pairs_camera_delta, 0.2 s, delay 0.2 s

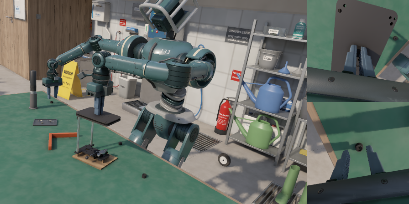R -643 -36 1650, -13 95 30, -67 14 -73, 34. L -220 37 1042, -13 95 29, 46 -20 86, 7. Base. Camera 1348, 13 -95 -30

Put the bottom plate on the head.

R: position x=+0 y=+0 z=+0 | L: position x=-1 y=+4 z=+1 rotation rx=+0.0 ry=+0.0 rz=-0.1 grip=-7 | base forward=+0 left=+0 turn_left=+0.0
